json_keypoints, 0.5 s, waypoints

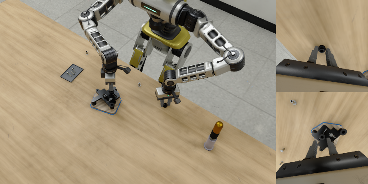R 480 37 111, 1 0 -100, 77 64 0, 32. L 348 287 22, 1 0 -100, 77 -64 1, 26. Base. Camera 1108 647 1228, -49 -34 -80, -60 80 2
{"right": {"points": [478.9, 37.2, 231.1, 459.6, 20.4, 111.0, 499.5, 53.8, 111.2]}, "left": {"points": [346.9, 287.1, 142.0, 365.5, 272.1, 22.2, 330.0, 301.8, 21.9]}, "base": [0.0, 0.0, 0.000]}

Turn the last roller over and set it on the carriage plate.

{"right": {"points": [477.1, 32.6, 232.4, 457.4, 19.0, 111.9, 497.3, 52.4, 112.9]}, "left": {"points": [347.5, 286.9, 146.1, 358.9, 277.8, 26.1, 337.1, 296.2, 26.1]}, "base": [0.0, -0.1, -0.001]}
